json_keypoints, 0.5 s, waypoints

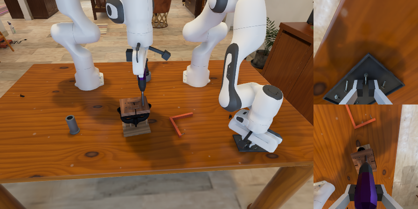R 477 -6 321, 1 0 -100, 99 -10 0, 32. L 615 455 20, 0 0 -100, -79 -62 0, 9. Camera 1118 3 669, -78 6 -63, 7 100 1
{"right": {"points": [476.6, -6.6, 440.7, 451.2, -3.6, 320.6, 503.2, -9.0, 320.9]}, "left": {"points": [614.2, 454.9, 140.2, 603.1, 446.3, 20.1, 626.0, 464.3, 20.2]}}

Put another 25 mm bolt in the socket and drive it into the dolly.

{"right": {"points": [476.8, -6.3, 441.9, 455.6, -4.0, 321.8, 498.7, -9.0, 321.9]}, "left": {"points": [614.5, 454.2, 136.2, 602.7, 445.0, 16.3, 626.0, 463.2, 16.2]}}
